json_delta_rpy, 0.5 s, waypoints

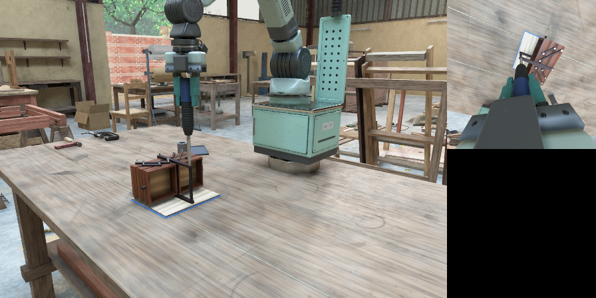R 498 -7 291, 0 0 -100, 52 -85 0, 31. Camera 1030 668 389, -68 -69 -26, -71 70 -1

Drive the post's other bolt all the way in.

{"arm": {"position": {"x": 0.0, "y": 0.0, "z": -2.0}, "rotation": {"roll": 0.0, "pitch": -0.1, "yaw": 0.0}, "grip": 0.00}}
